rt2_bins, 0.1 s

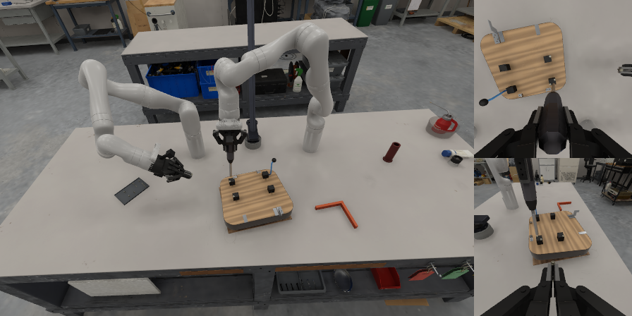R 405 -311 211, 0 82 -57, 100 0 0, 2. L 347 -118 304, 1 -5 -100, 0 -100 5, 31. Camera 1043 -77 929, -71 -2 -71, 2 100 -5

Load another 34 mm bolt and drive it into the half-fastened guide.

0 128 128 128 128 128 128 254 136 120 142 110 128 128 196
